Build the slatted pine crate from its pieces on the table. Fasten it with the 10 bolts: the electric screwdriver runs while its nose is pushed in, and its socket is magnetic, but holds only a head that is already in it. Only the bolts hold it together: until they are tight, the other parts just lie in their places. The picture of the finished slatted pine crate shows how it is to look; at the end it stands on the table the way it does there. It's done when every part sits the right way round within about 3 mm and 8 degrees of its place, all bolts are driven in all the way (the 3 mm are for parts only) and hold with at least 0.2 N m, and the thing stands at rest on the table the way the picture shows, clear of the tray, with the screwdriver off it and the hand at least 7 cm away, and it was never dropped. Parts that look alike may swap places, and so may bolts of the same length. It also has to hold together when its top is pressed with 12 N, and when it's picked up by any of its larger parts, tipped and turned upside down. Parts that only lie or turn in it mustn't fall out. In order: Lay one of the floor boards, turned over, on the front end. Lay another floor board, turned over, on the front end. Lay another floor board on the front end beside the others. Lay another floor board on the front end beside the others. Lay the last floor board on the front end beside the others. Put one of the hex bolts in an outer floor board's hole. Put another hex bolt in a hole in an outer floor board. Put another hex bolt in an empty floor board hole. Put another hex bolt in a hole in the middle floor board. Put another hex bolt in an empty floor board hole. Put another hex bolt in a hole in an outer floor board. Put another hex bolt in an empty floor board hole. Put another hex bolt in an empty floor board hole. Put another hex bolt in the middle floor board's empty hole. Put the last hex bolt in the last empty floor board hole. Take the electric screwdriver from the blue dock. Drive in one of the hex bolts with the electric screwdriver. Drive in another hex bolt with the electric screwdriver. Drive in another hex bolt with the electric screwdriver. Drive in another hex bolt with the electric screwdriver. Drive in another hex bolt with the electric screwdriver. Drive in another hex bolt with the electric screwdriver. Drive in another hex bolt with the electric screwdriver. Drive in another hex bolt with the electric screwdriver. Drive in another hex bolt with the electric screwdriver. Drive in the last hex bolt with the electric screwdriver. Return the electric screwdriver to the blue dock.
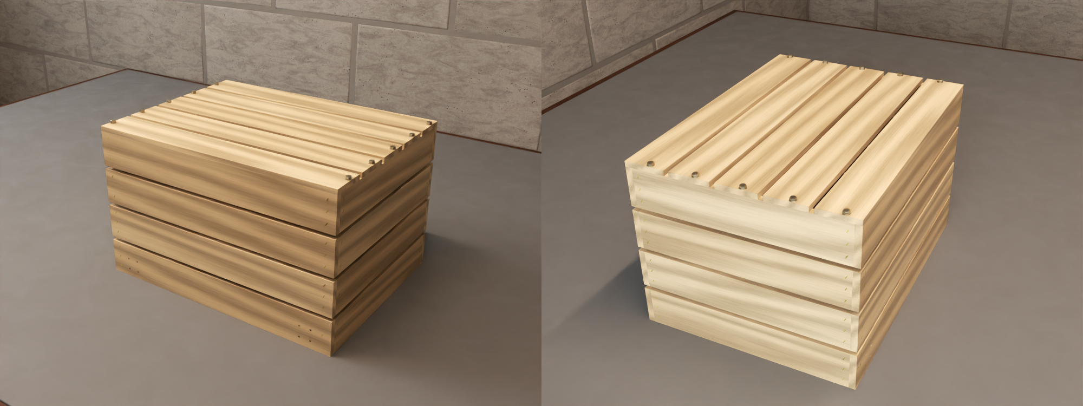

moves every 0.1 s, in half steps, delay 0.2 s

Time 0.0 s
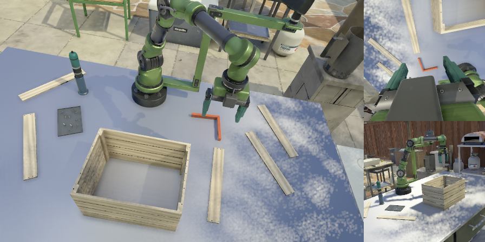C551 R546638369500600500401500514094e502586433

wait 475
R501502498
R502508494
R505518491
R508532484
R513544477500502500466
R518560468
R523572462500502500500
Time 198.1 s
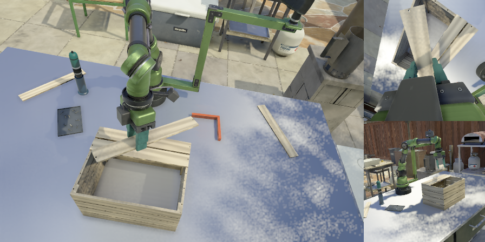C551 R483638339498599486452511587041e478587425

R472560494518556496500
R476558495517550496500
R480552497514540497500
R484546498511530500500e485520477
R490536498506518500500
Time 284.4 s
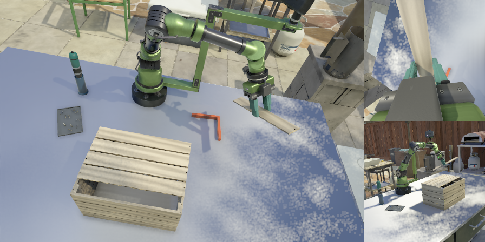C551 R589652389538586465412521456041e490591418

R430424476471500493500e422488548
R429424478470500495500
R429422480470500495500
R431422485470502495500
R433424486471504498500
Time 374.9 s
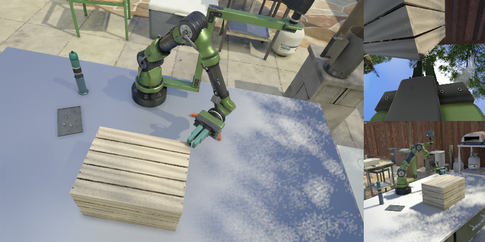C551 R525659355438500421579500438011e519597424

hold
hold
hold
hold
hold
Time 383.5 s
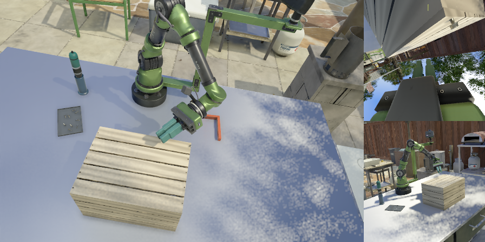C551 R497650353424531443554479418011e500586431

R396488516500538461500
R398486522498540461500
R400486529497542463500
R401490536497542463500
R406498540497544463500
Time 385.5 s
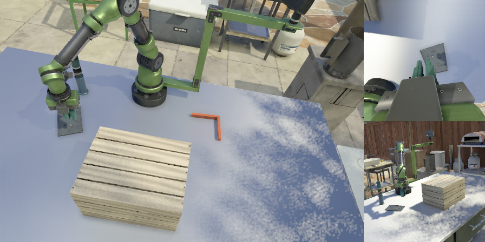C551 R415687396503600508401504487011e465586433

R491534512498510495500
R497520503499504497500
R500510500
R500502500
hold
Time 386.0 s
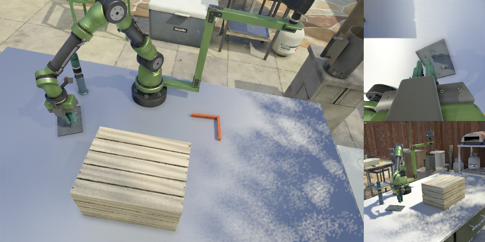C551 R413697400512599505401512499011e457591429

hold
R500500500
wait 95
R500504504
R501514513
R500526522
R502536529
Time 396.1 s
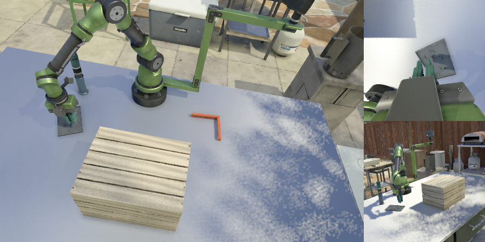C551 R413698401511599505401511498011e456591429

R503538527
R503532516
R502524507
R504518501
R502514501
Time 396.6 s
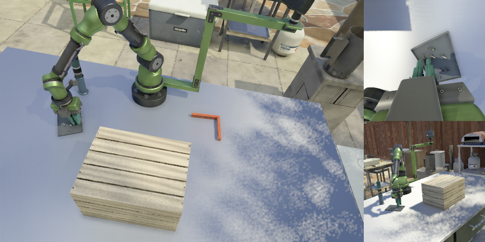C551 R413707406511599505401512498011e453593429

R500510500
hold
hold
hold
hold
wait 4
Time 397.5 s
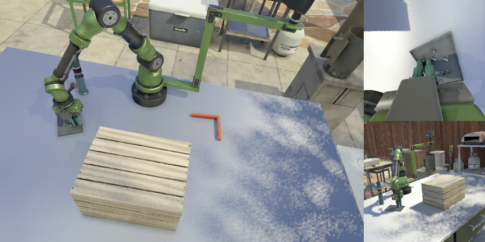C551 R413710406511599505401512498011e452594428

hold
hold
hold
hold
hold
hold
hold
R500500500500500500489
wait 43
R500496500
R500490500
R501478496501498503500
R504464489500494504500
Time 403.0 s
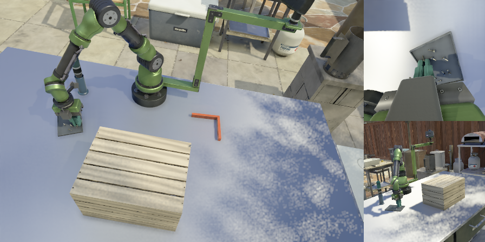C551 R413709407511599505401512498006e452594428

R508450478501486509500
R513438466502478511500
R519432454503470516500
R524428441503464520500
R529426434504460523500
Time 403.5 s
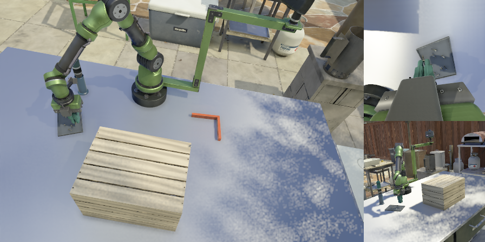C551 R415698402505600507401505488006e460589431

R532426433504458523500
R535426434504458525500
R540426434505458526500
R543428435505458526500
R545428436504458525500
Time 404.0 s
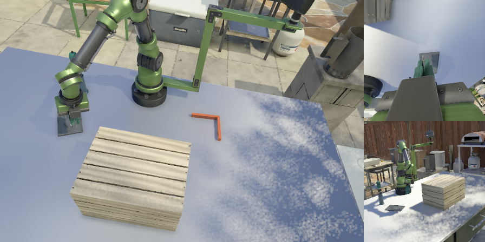C551 R423678385481598508413486453006e473584436

R549428437504460525500
R553430439505460526500
R555434437505460527500
R557438438505460527500
R559446439505460527500
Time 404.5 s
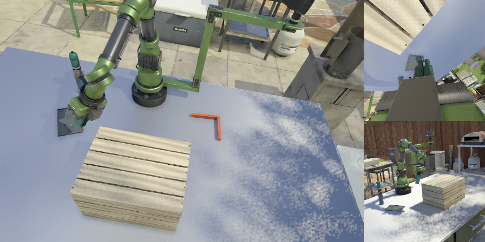C551 R436659368456590500442472424006e480582439

R561458435505460527500
R561472429505462527500
R564484426502462529500
R569492425502462529500
R571498424502464529500
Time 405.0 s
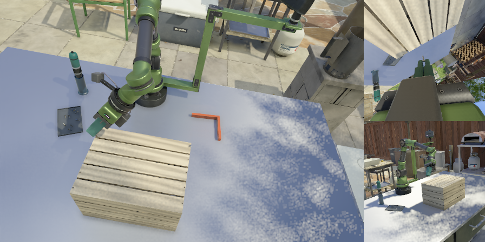C551 R452646350438577484482466408006e485583435

R575502426501464530500
R579504427501464530500
R583504433501466530500
R585504438501468532500
R588504441499468532500e537530463
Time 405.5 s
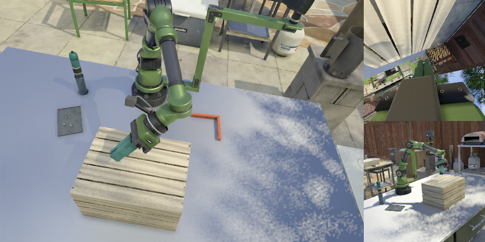C551 R472645330428558462523469408006e493588423

R591504444499468532500
R594504450499470532500
R594502454496470533500
R593502456494472532500
R594506460494474532500
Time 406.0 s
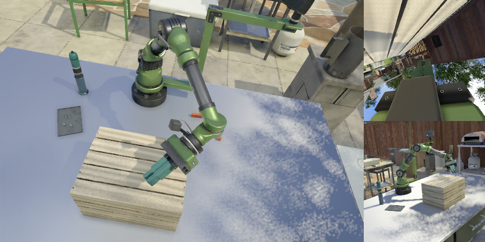C551 R496646315428537441556481419006e505597413

R585512468496476528500
R573518476495480524500
R554522482496486518500
R537524488498490512500
R519520494
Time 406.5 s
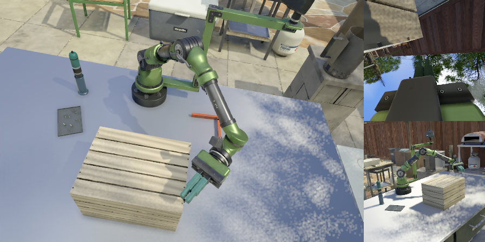C551 R519648305436515425576496435006e518608409

R507516498499498502500
R500512500
R500506500
hold
hold
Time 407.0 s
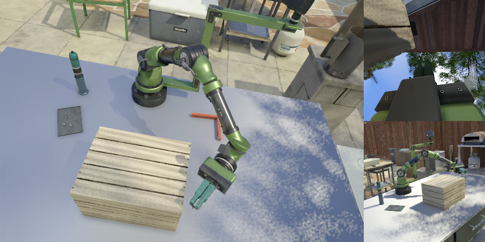C551 R524653303439510422579500438006e522613407

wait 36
R497500501
R491502507
R482506515
R473510520
R471512519
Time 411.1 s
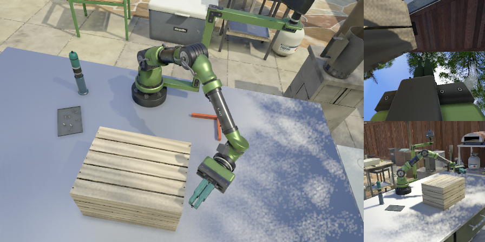C551 R523654304439510422579500438006e522612407

R479514516e487488501
R488512508
R495508502
R497506501
R500506500
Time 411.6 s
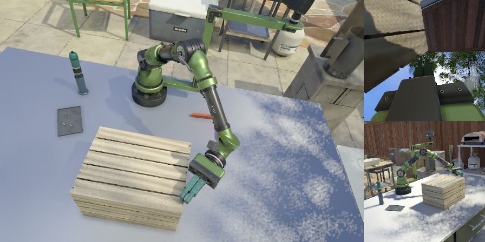C551 R518657308439510422579500438006e519608409

R500504500
R497502501
hold
R499500497
R501502496
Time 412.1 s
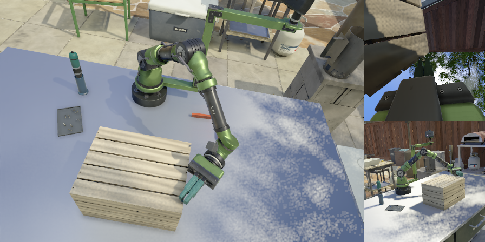C551 R518658308439510422579500438006e519609408

R504502500
R503500503
R499500504
R497500501
R497500497
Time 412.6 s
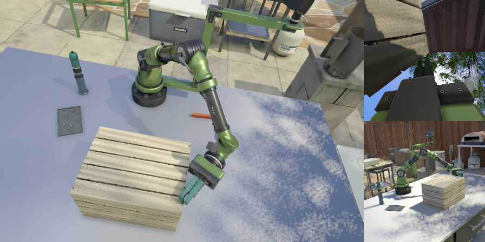C551 R518658308439510422579500438006e519609408

R500500496
R503502499
hold
hold
R499502502
